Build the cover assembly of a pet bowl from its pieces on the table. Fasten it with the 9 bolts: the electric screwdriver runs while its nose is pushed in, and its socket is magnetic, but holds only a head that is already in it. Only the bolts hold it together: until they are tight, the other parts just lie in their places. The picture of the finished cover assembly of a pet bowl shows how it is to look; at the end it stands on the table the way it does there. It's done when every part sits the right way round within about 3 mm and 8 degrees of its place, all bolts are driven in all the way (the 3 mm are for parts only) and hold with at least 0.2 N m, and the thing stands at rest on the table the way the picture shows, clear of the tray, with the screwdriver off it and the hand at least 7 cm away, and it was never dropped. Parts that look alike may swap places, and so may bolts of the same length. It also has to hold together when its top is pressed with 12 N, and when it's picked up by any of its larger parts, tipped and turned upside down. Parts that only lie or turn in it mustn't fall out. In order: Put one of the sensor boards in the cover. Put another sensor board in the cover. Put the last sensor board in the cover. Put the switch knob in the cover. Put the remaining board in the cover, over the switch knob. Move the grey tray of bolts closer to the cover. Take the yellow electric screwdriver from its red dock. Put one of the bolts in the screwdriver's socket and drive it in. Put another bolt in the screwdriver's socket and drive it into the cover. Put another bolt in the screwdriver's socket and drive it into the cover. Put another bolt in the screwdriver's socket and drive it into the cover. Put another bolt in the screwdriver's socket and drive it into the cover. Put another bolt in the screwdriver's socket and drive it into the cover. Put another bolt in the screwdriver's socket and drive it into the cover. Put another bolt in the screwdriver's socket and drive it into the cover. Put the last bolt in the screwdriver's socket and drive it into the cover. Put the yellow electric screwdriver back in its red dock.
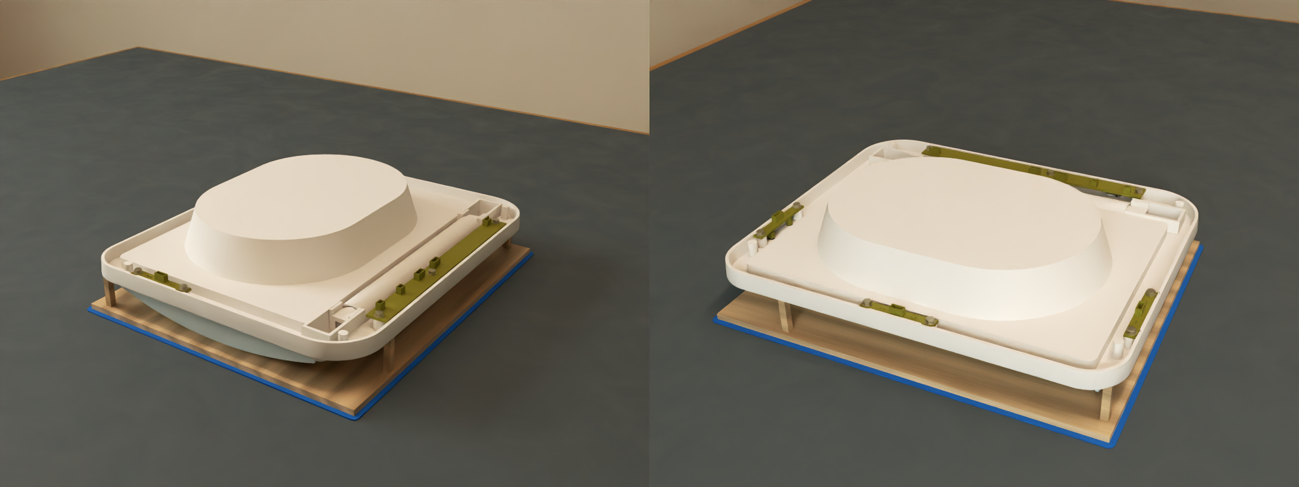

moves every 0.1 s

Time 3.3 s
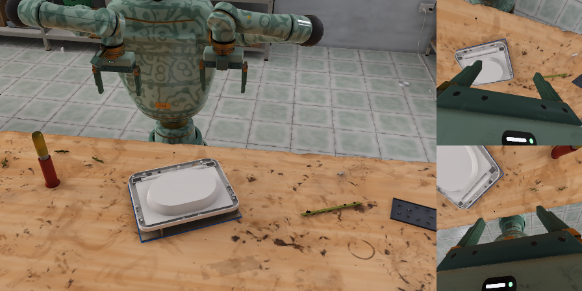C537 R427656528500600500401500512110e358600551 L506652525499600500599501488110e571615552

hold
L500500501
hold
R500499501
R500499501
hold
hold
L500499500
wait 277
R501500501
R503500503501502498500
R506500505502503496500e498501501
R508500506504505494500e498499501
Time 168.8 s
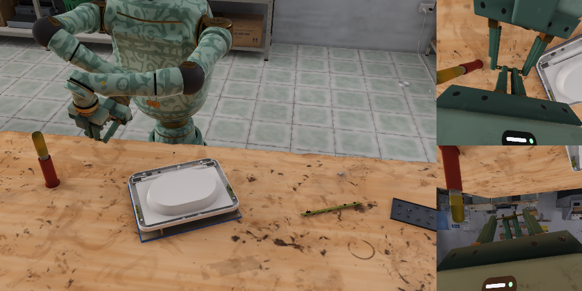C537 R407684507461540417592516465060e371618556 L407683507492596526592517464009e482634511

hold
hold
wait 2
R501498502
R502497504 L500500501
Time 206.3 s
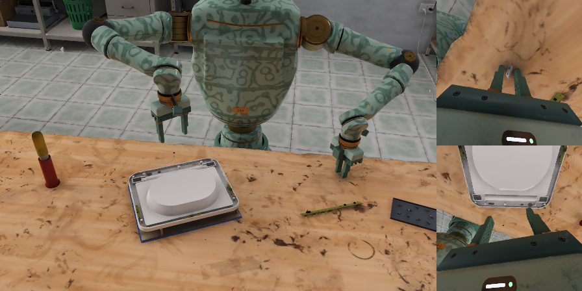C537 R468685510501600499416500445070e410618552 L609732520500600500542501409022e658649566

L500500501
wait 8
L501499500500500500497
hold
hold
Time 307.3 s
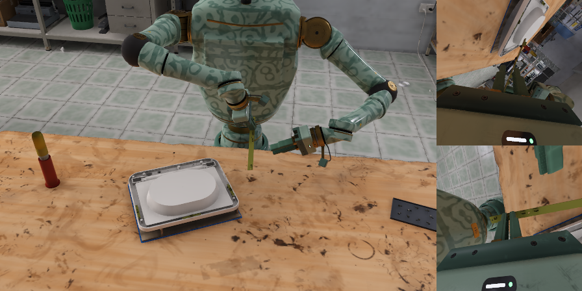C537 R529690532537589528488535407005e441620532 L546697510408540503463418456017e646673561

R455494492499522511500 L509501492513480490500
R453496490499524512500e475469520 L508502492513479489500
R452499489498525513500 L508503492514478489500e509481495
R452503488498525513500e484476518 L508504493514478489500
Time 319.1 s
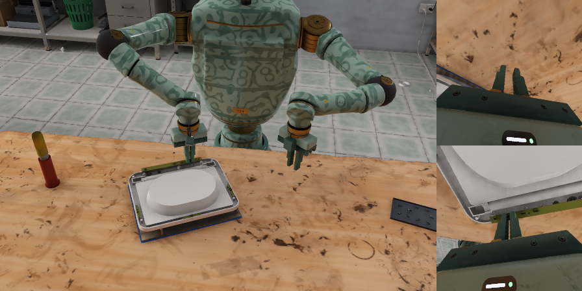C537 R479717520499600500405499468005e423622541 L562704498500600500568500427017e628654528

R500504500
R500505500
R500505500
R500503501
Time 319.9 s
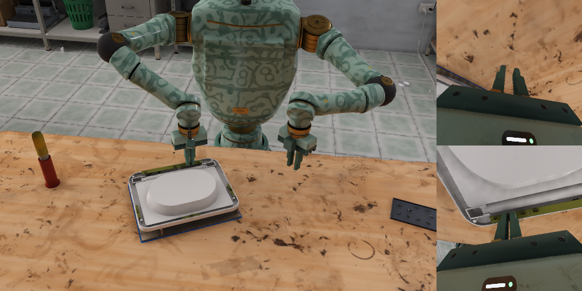C537 R479720519499600499406498467005e423624540 L562704498500600500568500427017e628654528

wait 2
R500500501
R500501501
hold
R500499500
hold
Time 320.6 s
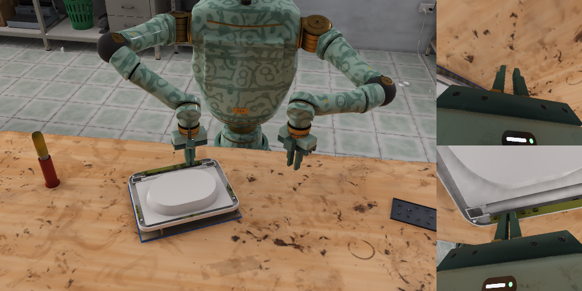C537 R479720519499600499406498467005e423624540 L562704498500600500568500427017e628654528

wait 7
R500500501
Re498504501
R500501502
Re496507502
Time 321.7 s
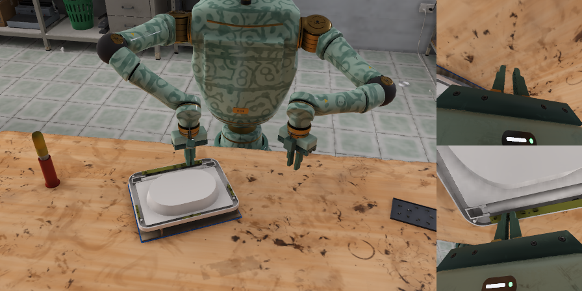C537 R479720520499600499406498467005e423625541 L562704498500600500568500427017e627654528

R500500502
hold
hold
R500500499
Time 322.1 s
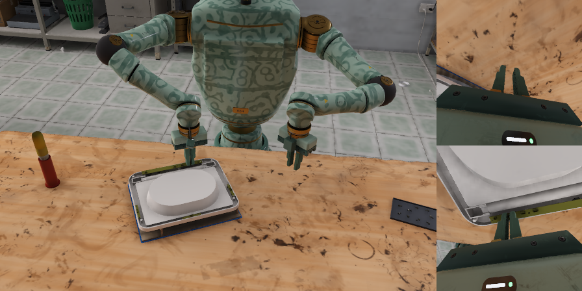C537 R479720520499600499406498467005e422626541 L562704498500600500568500427017e627654528

hold
hold
hold
R500499501
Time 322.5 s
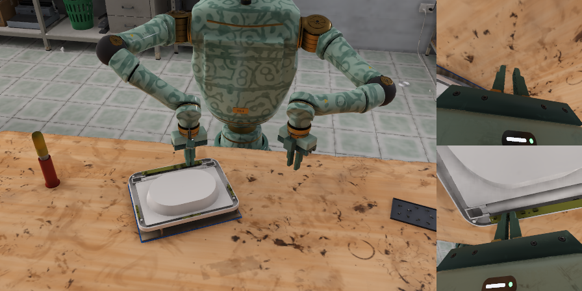C537 R479720520499600499406498467005e422626541 L562704498500600500568500427017e627654528

R500499502
hold
hold
R500500499
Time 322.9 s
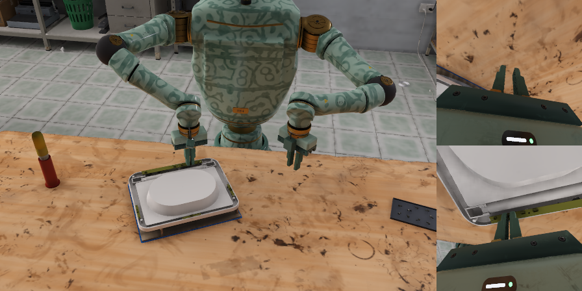C537 R479720520499600499406498467005e422626541 L562704498500600500568500427017e627654528

R501500498
hold
hold
R500499501
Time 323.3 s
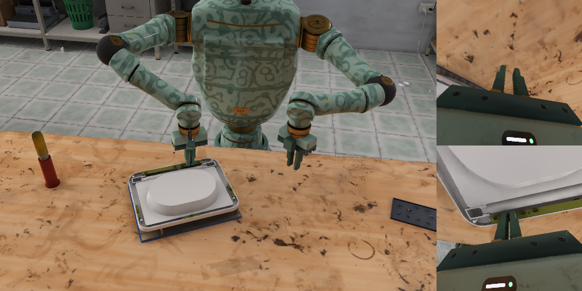C537 R479720520498600500406498467005e422626541 L562704498500600500568500427017e627654528

R499499501
hold
hold
R500500499
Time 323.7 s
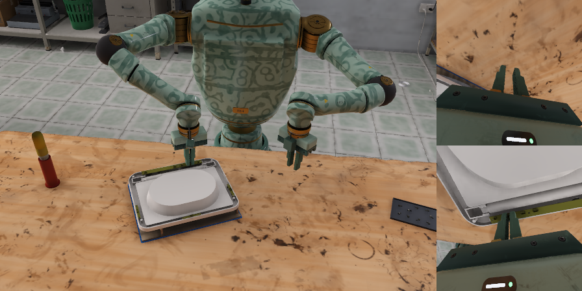C537 R479720520499600499406498467005e422626541 L562704498500600500568500427017e627654528

R501500499
hold
hold
R500499500
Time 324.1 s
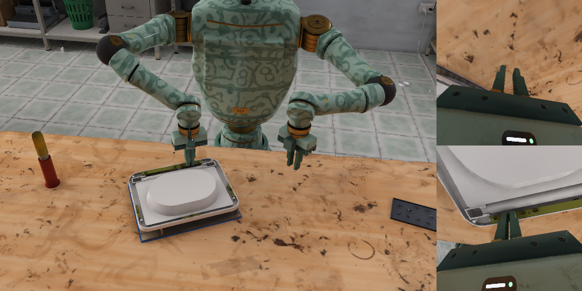C537 R479720519498600500406498467005e422626541 L562704498500600500568500427017e627654528

hold
hold
R500500501
hold
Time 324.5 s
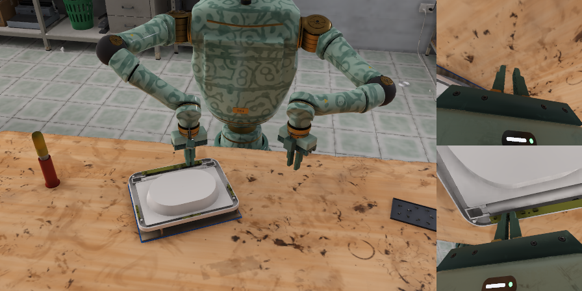C537 R479720519499600499406498467005e422626541 L562704498500600500568500427017e627654528

hold
hold
hold
hold
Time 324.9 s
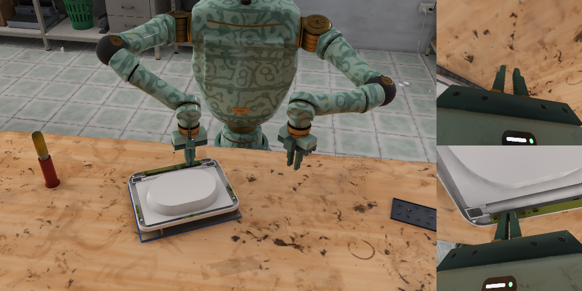C537 R479720520499600499406498467005e422626541 L562704498500600500568500427017e627654528

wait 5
R501500501
hold
R501500501
R501499501
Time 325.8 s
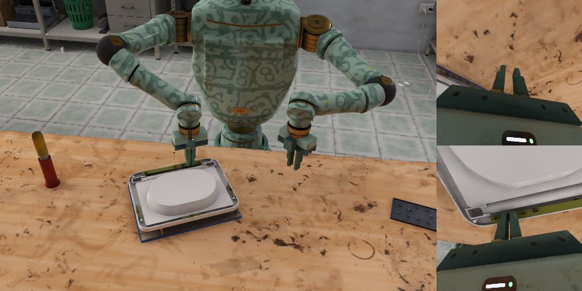C537 R479720520499600499406498467005e422626541 L562704498500600500568500427017e627654528

R501499501
R502500501
R502500501501500499500
hold
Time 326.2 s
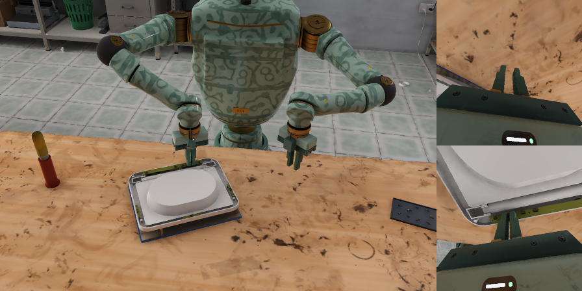C537 R480720520499600500406499467005e422626541 L562704498500600500568500427017e627654528

R501500501500501499500
R501500501500501499500
hold
hold
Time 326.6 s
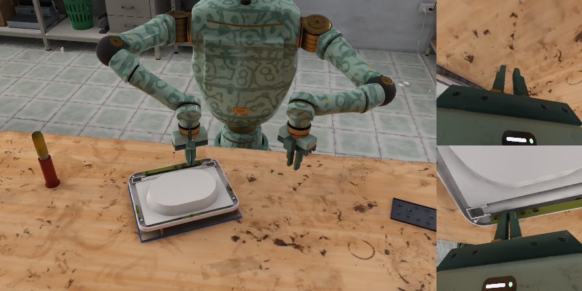C537 R479720520500600500405500468005e422627541 L562704498500600500568500427017e627654528

R500500500500500499500
hold
R499500500500500499500
R499499499
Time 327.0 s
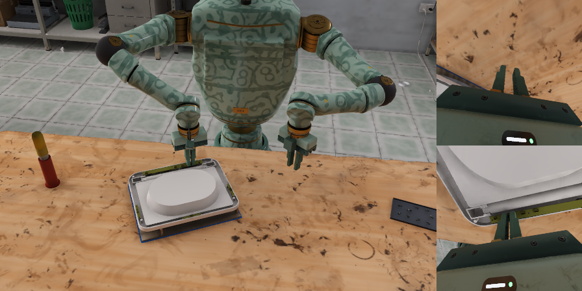C537 R479720520501600500405501468005e421627541 L562704498500600500568500427017e627654528

R499499499
hold
hold
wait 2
R500500500
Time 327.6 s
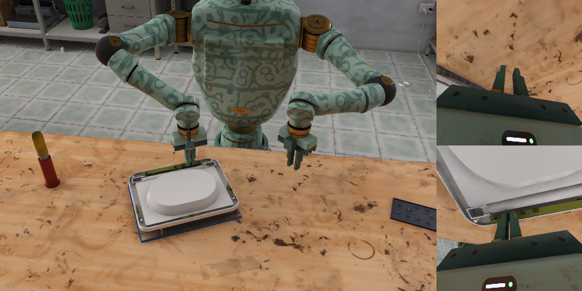C537 R479720520501600500405501467005e421627541 L562704498500600500568500427017e627654528

hold
hold
hold
hold
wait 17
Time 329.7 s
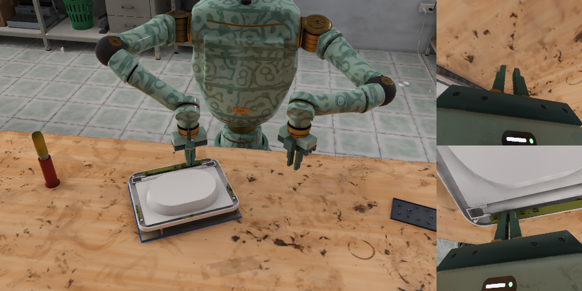C537 R479720520501600500405501467005e421627541 L562704498500600500568500427017e627654528

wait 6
R500500500500500500514
R500500500500500500507
hold
hold
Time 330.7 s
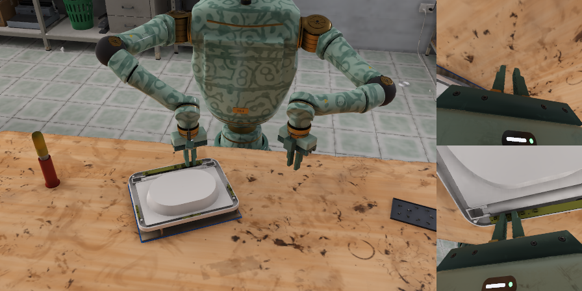C537 R479720520501600500405501467012e421627541 L562704498500600500568500427017e627654528

hold
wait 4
R500499501
R500497501
R499492501
